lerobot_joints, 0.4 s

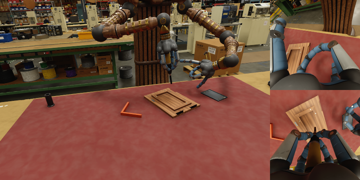R joints 41 74 -85 112 76 -91 27, 635 -82 238, 6 15 -99, 73 67 14, 25, tips 0 -23 178, 22 -3 178, 2 22 178, -21 4 178. L joints 47 58 -92 81 118 -97 7, 543 114 133, -65 -58 -49, -75 61 27, 0, tips 0 7 162, 123 0 173, 0 -7 163, -124 0 173. Torso joints 360. Base. Camera 1595 -454 589, -89 13 -44, 17 98 -5
{"right_j1.pos": 41.1, "right_j2.pos": 73.7, "right_j3.pos": -85.3, "right_j4.pos": 112.4, "right_j5.pos": 76.3, "right_j6.pos": -91.2, "right_j7.pos": 26.8, "right_grip.pos": 13, "right_thumb_x.pos": 0.0, "right_thumb_y.pos": -22.6, "right_thumb_z.pos": 178.4, "right_index_x.pos": 22.0, "right_index_y.pos": -2.6, "right_index_z.pos": 177.6, "right_middle_x.pos": 2.3, "right_middle_y.pos": 21.6, "right_middle_z.pos": 177.9, "right_ring_x.pos": -21.1, "right_ring_y.pos": 4.0, "right_ring_z.pos": 178.3, "left_j1.pos": 46.8, "left_j2.pos": 58.4, "left_j3.pos": -91.8, "left_j4.pos": 80.9, "left_j5.pos": 118.0, "left_j6.pos": -97.1, "left_j7.pos": 6.7, "left_grip.pos": 0, "left_thumb_x.pos": 0.0, "left_thumb_y.pos": 6.9, "left_thumb_z.pos": 162.3, "left_index_x.pos": 123.2, "left_index_y.pos": 0.0, "left_index_z.pos": 173.4, "left_middle_x.pos": 0.1, "left_middle_y.pos": -7.2, "left_middle_z.pos": 162.5, "left_ring_x.pos": -123.6, "left_ring_y.pos": 0.0, "left_ring_z.pos": 173.5, "t1.pos": 360.0, "forward.pos": 0.0, "left.pos": 0.0, "turn_left.pos": 0.0}

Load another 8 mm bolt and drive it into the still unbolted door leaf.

{"right_j1.pos": 60.3, "right_j2.pos": 61.3, "right_j3.pos": -87.4, "right_j4.pos": 127.3, "right_j5.pos": 73.4, "right_j6.pos": -80.2, "right_j7.pos": 26.1, "right_grip.pos": 5, "right_thumb_x.pos": -3.0, "right_thumb_y.pos": 4.5, "right_thumb_z.pos": 161.4, "right_index_x.pos": -11.5, "right_index_y.pos": -0.8, "right_index_z.pos": 155.1, "right_middle_x.pos": -1.7, "right_middle_y.pos": -12.4, "right_middle_z.pos": 154.9, "right_ring_x.pos": 18.8, "right_ring_y.pos": -1.9, "right_ring_z.pos": 148.3, "left_j1.pos": 46.7, "left_j2.pos": 58.4, "left_j3.pos": -91.8, "left_j4.pos": 80.6, "left_j5.pos": 118.0, "left_j6.pos": -97.1, "left_j7.pos": 6.5, "left_grip.pos": 0, "left_thumb_x.pos": 0.0, "left_thumb_y.pos": 4.7, "left_thumb_z.pos": 160.6, "left_index_x.pos": 123.1, "left_index_y.pos": 0.0, "left_index_z.pos": 173.5, "left_middle_x.pos": 0.0, "left_middle_y.pos": -3.6, "left_middle_z.pos": 159.8, "left_ring_x.pos": -123.5, "left_ring_y.pos": 0.0, "left_ring_z.pos": 173.5, "t1.pos": 361.0, "forward.pos": 0.1, "left.pos": -0.1, "turn_left.pos": 0.0}
